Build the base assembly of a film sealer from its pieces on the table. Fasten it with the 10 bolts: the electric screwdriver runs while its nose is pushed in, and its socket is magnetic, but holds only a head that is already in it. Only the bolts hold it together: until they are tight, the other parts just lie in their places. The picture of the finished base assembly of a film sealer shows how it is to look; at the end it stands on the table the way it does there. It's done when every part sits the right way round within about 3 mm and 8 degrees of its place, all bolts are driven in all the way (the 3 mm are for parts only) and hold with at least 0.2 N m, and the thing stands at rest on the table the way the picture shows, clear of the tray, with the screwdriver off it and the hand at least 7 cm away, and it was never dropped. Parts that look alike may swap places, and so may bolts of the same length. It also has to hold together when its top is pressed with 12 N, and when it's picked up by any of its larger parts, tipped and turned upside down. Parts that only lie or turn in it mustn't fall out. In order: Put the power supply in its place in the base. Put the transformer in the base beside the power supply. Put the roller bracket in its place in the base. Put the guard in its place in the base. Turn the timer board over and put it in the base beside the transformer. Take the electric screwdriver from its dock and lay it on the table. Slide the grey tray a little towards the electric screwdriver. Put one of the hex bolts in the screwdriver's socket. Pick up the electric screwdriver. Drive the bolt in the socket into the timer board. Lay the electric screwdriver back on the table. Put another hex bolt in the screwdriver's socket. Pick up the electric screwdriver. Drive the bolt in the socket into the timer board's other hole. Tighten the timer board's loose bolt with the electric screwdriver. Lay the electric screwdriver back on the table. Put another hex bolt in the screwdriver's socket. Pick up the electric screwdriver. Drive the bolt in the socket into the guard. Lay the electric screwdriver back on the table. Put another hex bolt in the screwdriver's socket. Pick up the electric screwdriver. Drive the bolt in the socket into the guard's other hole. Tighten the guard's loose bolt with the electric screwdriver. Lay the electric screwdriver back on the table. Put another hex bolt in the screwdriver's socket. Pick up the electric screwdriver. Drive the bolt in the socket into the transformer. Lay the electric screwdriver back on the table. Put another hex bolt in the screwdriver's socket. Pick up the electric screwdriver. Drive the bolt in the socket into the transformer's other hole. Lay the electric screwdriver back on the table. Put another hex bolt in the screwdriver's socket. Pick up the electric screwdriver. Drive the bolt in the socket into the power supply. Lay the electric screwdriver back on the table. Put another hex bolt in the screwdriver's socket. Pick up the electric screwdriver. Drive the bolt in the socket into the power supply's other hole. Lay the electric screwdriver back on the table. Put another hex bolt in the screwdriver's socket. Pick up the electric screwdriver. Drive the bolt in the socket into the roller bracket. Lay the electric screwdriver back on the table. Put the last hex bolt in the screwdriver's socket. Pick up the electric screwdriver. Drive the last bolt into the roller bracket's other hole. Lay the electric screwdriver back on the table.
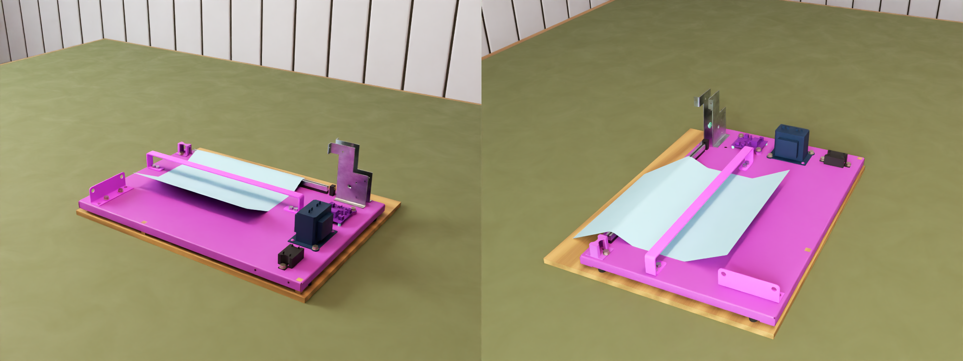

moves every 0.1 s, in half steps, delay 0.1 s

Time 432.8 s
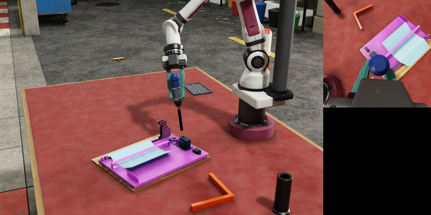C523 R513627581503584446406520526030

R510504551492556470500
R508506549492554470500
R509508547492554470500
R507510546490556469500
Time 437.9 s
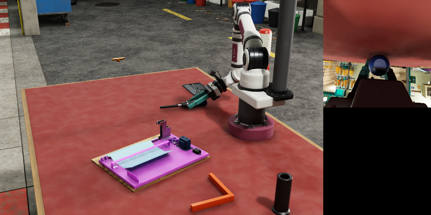C523 R525670665414547479524500403036

hold
hold
hold
hold
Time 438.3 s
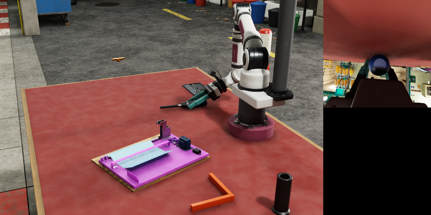C523 R525670665414546479524500403034

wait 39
R500500500500500500509
R500498500
R500496500
R500488502
R499480504
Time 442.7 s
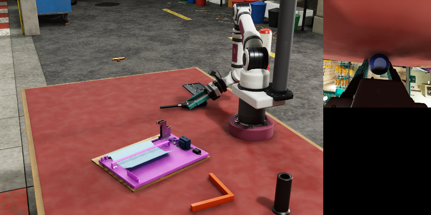C523 R525670665414546479524500403043

R502470502
R502462502
R502454502500500500503
R500450502502496500500
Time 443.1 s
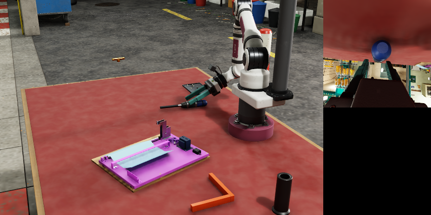C523 R525663666414547479523500403043

R500454508506490501500
R499462514510482502497
R498472522516472501500
R498480530522464502500
